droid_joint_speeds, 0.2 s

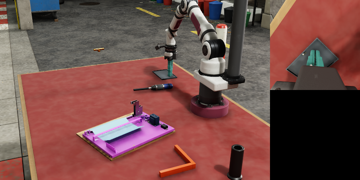R joints 93 53 84 -13 50 126, -25 -469 775, 0 0 -100, 79 62 0, 2. Camera 795 1218 1456, -31 -87 -38, -94 34 -2

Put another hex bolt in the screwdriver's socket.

[0.00, -0.01, 0.00, 0.00, 0.01, 0.00, 1.00]
